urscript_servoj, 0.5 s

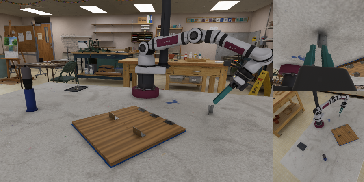R joints -61 73 41 -52 124 -57, 236 360 66, -14 -55 -82, 97 -24 0, 12. Camera 1015 151 295, -95 -20 -26, -21 98 2
servoj([-1.0722, 1.2672, 0.7193, -0.9075, 2.1685, -0.9994])
rq_move(216)

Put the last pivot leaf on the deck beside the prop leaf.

servoj([-0.8808, 1.2359, 0.7688, -0.6144, 2.1270, -0.6126])
